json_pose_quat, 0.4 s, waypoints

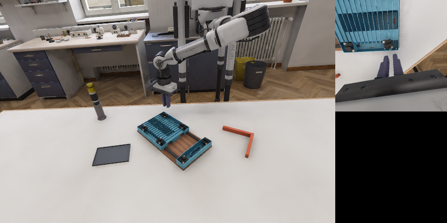R 526 -240 86, 0 0 -100, -58 -81 0, 12. Base. Camera 1264 -155 573, -81 -9 -58, -5 100 -8
{"arm": {"position": [0.526, -0.240, 0.086], "rotation": [0.001, -0.952, 0.306, -0.001], "gripper": 0.012}, "base": [0.000, 0.000, 0.000]}

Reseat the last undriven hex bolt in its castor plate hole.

{"arm": {"position": [0.532, -0.253, 0.061], "rotation": [-0.002, -0.981, 0.193, 0.004]}}
